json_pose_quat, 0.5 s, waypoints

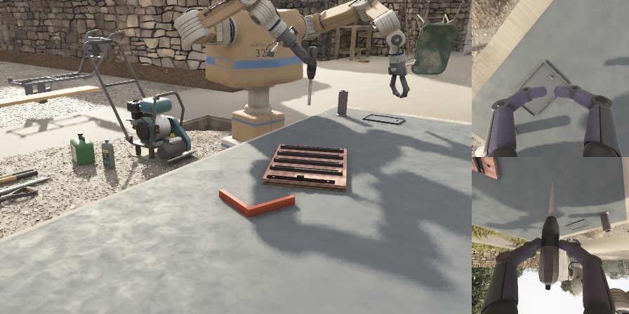R 449 -155 1024, 37 61 -70, -87 50 -2, 22, tips 0 -20 146, 0 19 144. L 523 304 861, 10 18 -98, 88 -48 0, 10, tips 0 14 130, 0 -13 130. Base. Camera 1462 -1262 1196, -75 58 -33, 61 79 0
{"right": {"position": [0.449, -0.155, 1.024], "rotation": [0.341, -0.464, 0.796, 0.185], "gripper": 0.022, "thumb": [0.000, -0.020, 0.146], "index": [0.000, 0.019, 0.144]}, "left": {"position": [0.523, 0.304, 0.861], "rotation": [0.053, -0.856, -0.506, -0.090], "gripper": 0.010, "thumb": [0.000, 0.014, 0.130], "index": [0.000, -0.013, 0.130]}, "base": [0.000, 0.000, 0.000]}

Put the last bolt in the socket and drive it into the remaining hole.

{"right": {"position": [0.449, -0.155, 1.025], "rotation": [0.341, -0.464, 0.796, 0.186], "gripper": 0.007, "thumb": [0.000, 0.012, 0.130], "index": [0.000, -0.026, 0.114]}, "left": {"position": [0.523, 0.303, 0.822], "thumb": [0.000, 0.014, 0.131], "index": [0.000, -0.013, 0.131]}}
